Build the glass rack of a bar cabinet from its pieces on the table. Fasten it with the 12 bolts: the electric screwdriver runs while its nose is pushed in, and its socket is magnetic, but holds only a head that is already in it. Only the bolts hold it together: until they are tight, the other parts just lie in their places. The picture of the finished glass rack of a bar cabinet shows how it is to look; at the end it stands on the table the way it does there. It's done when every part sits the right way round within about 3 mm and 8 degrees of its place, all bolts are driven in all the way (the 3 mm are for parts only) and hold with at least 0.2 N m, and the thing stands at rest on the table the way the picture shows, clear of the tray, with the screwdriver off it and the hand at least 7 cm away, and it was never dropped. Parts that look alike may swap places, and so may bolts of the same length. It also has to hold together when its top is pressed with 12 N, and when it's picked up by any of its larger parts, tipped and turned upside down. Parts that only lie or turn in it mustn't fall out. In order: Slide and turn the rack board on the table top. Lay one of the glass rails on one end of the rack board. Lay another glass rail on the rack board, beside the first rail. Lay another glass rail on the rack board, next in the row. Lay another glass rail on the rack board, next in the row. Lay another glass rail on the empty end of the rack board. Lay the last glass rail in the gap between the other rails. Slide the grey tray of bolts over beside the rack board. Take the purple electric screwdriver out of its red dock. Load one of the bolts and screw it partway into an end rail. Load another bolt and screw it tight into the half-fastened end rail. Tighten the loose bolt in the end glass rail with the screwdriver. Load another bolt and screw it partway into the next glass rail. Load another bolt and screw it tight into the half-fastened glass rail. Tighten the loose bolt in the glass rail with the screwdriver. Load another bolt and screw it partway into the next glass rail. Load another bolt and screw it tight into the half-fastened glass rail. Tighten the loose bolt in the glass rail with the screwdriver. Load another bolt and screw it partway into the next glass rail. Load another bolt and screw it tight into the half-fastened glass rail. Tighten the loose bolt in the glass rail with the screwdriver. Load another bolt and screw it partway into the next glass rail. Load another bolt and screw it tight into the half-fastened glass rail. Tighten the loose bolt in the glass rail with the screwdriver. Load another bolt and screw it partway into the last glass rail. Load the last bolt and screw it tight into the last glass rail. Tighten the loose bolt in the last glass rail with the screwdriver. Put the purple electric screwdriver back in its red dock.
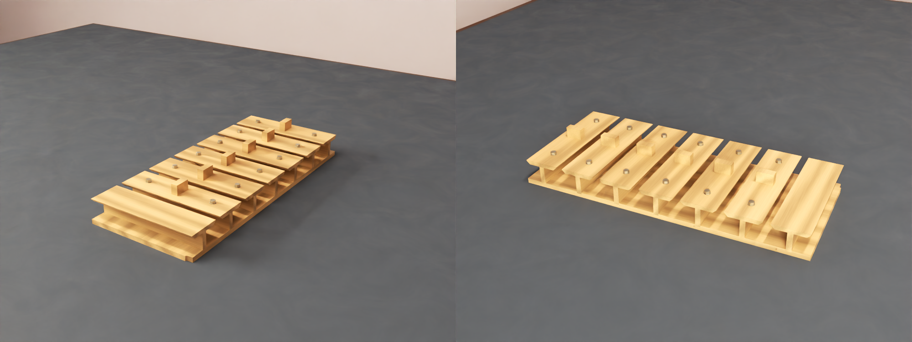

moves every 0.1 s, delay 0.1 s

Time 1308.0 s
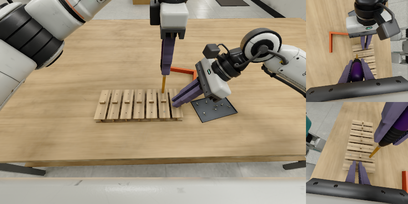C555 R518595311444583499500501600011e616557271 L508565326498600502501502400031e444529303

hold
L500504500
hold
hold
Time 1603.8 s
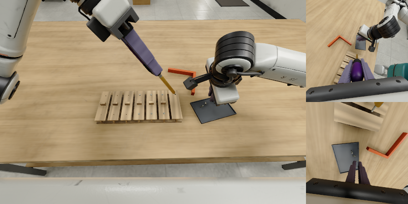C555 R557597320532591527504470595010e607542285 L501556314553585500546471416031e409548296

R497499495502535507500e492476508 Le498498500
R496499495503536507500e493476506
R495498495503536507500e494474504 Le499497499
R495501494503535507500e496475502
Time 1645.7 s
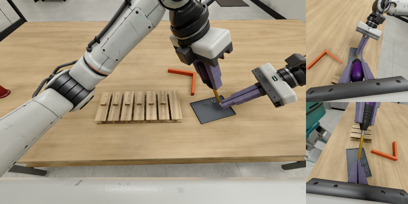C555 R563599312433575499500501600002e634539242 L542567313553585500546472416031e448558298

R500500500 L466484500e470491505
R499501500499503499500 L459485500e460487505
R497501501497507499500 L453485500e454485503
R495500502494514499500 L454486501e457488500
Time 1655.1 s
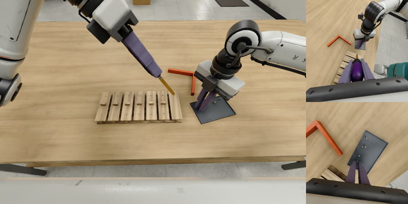C555 R542605313493600496558501418010e613539279 L500557313553585499545471416031e409550296

R500501500500500500496
hold
hold
hold
hold
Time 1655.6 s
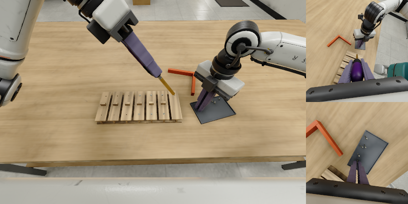C555 R542605313493600496558501418003e613539279 L500557313553585499545471416031e409550296

R500501500500500500497
hold
hold
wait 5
Re498523499
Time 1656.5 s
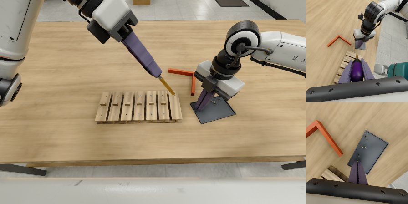C555 R542605313493600496558501418002e613539279 L500557313553585499545471416031e409550296

hold
hold
hold
hold
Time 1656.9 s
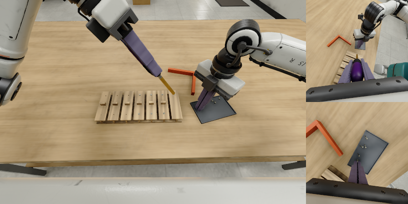C555 R542604313493600496558501418002e613544279 L500556313553585499545471416031e410549296

hold
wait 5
R501500499
R501497499
R501494500501497500500
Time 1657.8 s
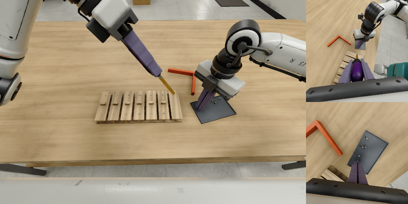C555 R542604313493600496558501418002e613544279 L500556313553585499545471416031e410549296

R502491501504492501500
R504491501507485502500
R506492503509477504500
R508495504511472504500
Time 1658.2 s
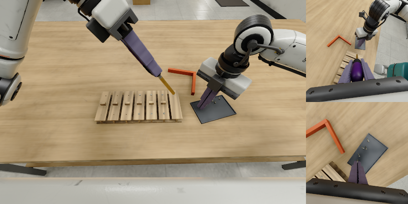C555 R544600313489599504574510434002e617543275 L500556313553585499545471416031e410549296

R510498503513469504500
R511499502514468505500
R510499502514467505500
R509499502514467505500 L500500500
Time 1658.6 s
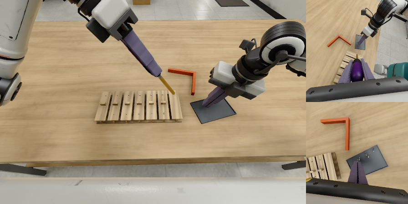C555 R548600314479597515593524472002e624542266 L500556313553585499545471416031e410549296

R508499501514467505500
R508499500514467505500 L503500500
R509498500515466504500 L509500500
R509499500515466504500 L519501500
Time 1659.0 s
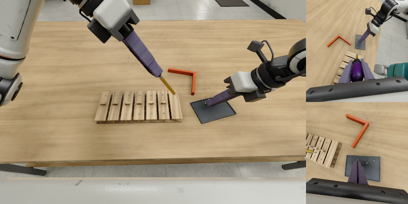C555 R553599314461590521589531533002e633541247 L502557313553585499545471416031e411549296

R509499499514467505500 L531501500
R509499499514467505500 L541501500
R509499498514466504500 L548502501
R509499497514466504500 L551503502
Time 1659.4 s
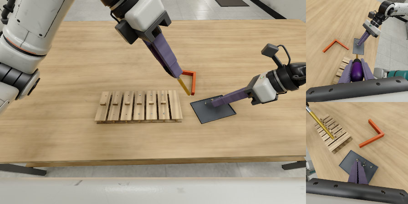C555 R557599313445582516559524577002e635539239 L519558313553585499545471416031e424547300

R509499497514467504500e500498500 L550505502
R509499497514468504500 L544507501501499499500
R508499498513471504500 L534508501
R507500498510477503500 L523508500
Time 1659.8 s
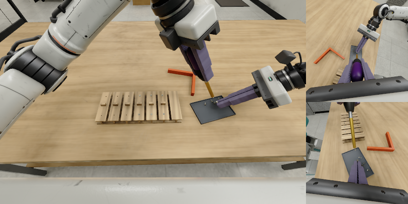C555 R561599313436577506521510597002e634540240 L536561314553585499545471416031e436546302

R505500498507485502500 L513507499
R503500499504491501500 L506505499
hold
hold
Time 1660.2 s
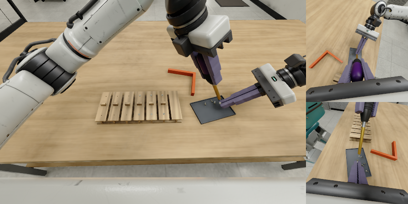C555 R563599312433574499500502600002e634541242 L542564314553585500545471416031e441547302

hold
hold
hold
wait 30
L501501499
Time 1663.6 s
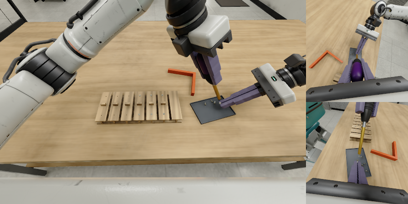C555 R563600312433574499500502600002e634541242 L542564314553585500545471416031e441547302

L502504499
L504508499
L506510499
L506510499
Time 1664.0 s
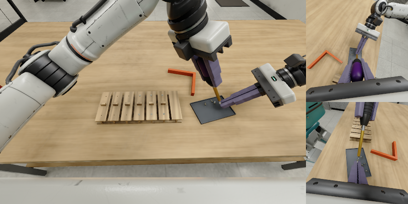C555 R563600312433574499500502600002e634541242 L543567313553585500545471416031e442548301

L505508499
L504507500
R497497500 L503506500500501500500
L502505500505508500500
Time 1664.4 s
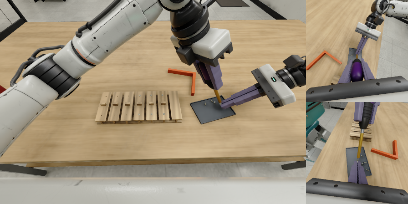C555 R564601312434575499501502600002e634541242 L545569313554584500545471416031e443550301

R497495500 L502503500511516500500
L501503500514519501500
L501503500515520501500
L501504500515521501500
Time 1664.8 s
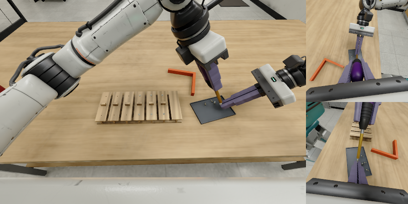C555 R564601312434576499501502600002e634541242 L545569313554584500520488403031e442549301

L501504501514521501500
L500504501514520501500
L500504500515520501500
L500503500515521501500
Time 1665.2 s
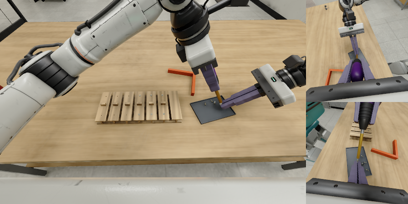C555 R564601312435576499501502600002e634541242 L545569313554584501493506400031e442548301

L500503501514521501500
L501504501514520501500
L501504501514519500500
L501504501510513500500
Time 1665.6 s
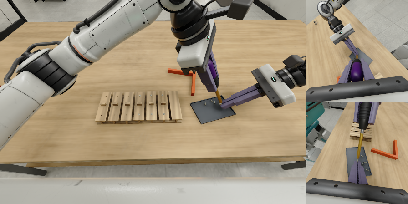C555 R564601312435576499501502600002e634541242 L545569313555584501463526411031e441548301

L501505501503504501500
L500504500496493501500
L500504500490484501500
L500504500487480501500
